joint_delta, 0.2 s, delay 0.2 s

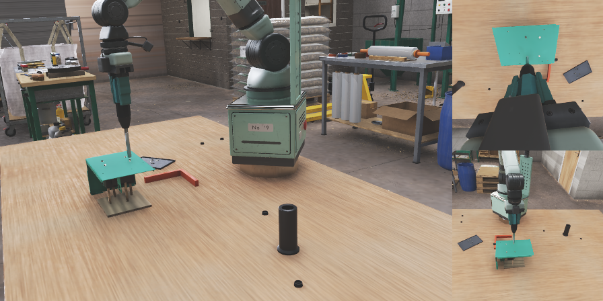R joints -37 30 15 98 -8 54 2, 322 338 294, -2 0 -100, 81 -59 -1, 34. Camera -294 1335 479, 30 -91 -29, -95 -30 -5

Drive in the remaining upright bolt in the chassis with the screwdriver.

R499504499502498494502466
